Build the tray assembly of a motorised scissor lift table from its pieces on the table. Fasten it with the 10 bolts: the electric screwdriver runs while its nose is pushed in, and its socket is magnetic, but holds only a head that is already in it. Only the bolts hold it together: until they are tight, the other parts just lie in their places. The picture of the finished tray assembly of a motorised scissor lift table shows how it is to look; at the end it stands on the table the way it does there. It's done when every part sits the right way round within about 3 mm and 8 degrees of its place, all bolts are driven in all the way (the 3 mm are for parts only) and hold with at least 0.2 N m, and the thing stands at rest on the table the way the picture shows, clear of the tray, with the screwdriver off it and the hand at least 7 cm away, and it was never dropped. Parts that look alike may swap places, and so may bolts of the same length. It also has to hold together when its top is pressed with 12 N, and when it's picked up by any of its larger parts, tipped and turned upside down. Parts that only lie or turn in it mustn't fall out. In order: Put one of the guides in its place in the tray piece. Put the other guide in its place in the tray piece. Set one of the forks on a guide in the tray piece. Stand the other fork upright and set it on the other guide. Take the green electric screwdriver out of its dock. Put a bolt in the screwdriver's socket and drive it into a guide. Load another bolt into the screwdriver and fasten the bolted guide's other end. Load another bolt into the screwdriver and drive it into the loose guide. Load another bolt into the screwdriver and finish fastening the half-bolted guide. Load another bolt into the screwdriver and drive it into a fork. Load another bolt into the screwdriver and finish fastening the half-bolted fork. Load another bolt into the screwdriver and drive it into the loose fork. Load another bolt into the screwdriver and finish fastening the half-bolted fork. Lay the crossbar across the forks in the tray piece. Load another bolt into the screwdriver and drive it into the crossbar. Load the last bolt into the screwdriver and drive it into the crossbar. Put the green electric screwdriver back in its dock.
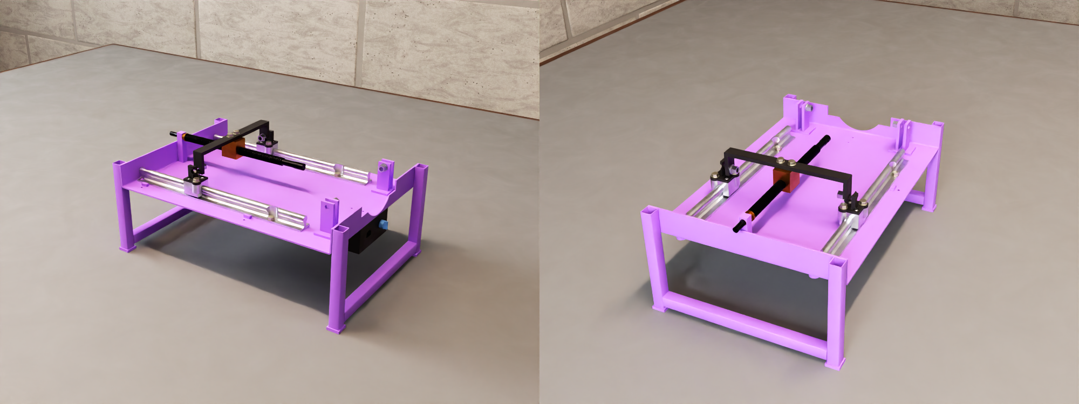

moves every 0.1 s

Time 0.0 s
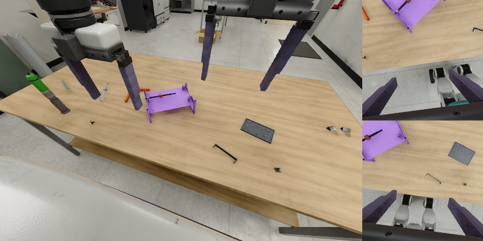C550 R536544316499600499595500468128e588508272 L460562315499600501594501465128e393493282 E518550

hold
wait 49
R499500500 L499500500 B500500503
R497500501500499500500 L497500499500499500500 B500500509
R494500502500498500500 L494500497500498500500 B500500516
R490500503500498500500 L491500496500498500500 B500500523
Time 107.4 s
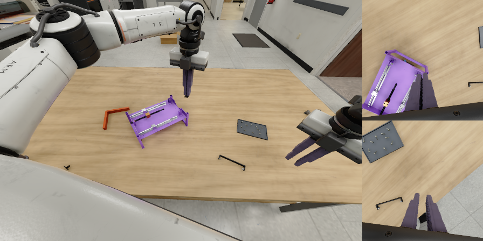C550 R597601290499600499560500420017e635538221 L512590360499600500592501460003e452523322 E518550

R505500495 L507500499500501500500 B501500567
R505500494500502500500 L509500499501502500500 B502500561
R506500493500502500500 L511500499500502500500 B502500555
R507500491500503500500 L514500498500503500500 B501500547
R508500489500503500500 L516500498500503500500 B501500539
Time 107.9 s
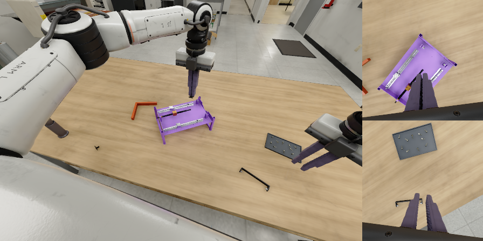C550 R600601286499600499557500418017e635538220 L517590359499600500590501457003e454523320 E518550

R509500487500503500500 L518500497501503500500 B501500530
R510500486500504500500 L519500497500504500500 B500500521
R510500485500504500500 L521500497500504500500 B500500511
R509500485500504500500 L521499496501504500500
R508500487500504500500 L519500497501504501500
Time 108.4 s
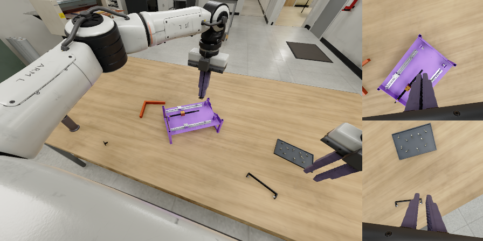C550 R605601278499600500550500413017e637537211 L529590358499600501586502450003e464524318 E518550

R506500491 L513500498500503500500
R503500495500501500500 L506500499
L502500500
hold
hold
hold
L500500500
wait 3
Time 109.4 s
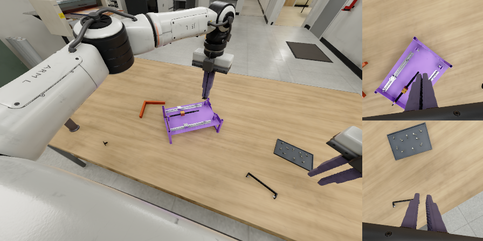C550 R606601276499600500549500413017e637537207 L532590357499600501585501448003e468524317 E518550

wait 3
L500499500
L500496500
L500492500
L499488499500497500500
L497487498500492500500
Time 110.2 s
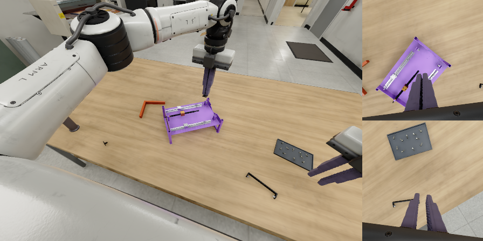C550 R606601276499600500549500413017e637537207 L531587357499600501586501450003e468523317 E518550

L494489495500483500500
L491494491499475500500
L487503489499467500500
L485509488499460500500
L485512486499457500500
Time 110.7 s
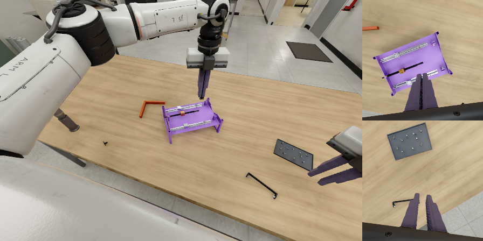C550 R606601276499600500549500413017e637537207 L525587352499600500600501509003e459521319 E518550

L485512485499456501500
L485511485499456501500
L485511486500456500500
L484512486500456500500e478497500
L484512487499456500500
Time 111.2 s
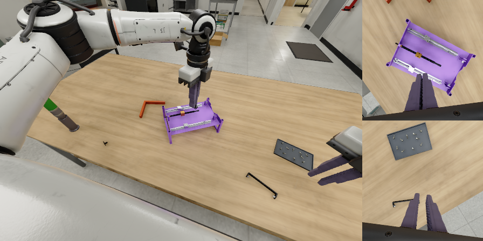C550 R606601276499600500549500413017e637537207 L517593344499600499560502580003e446520320 E518550

L485512487499456500500
L486513486500457500500
L488513487500460500500
L489514488499465500500
L492518491499473501500
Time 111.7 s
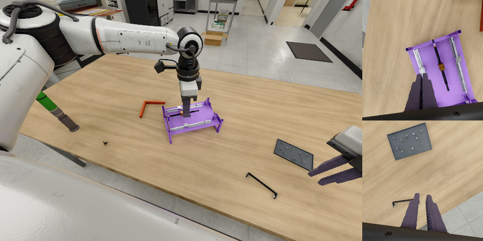C550 R606601276499600500549500413017e637537207 L510601338500600498490502599003e437521320 E518550

L494520494500482501500
L497521497500491500500e498505501
L498520499500497500500
L500515500500499500500
L501509500
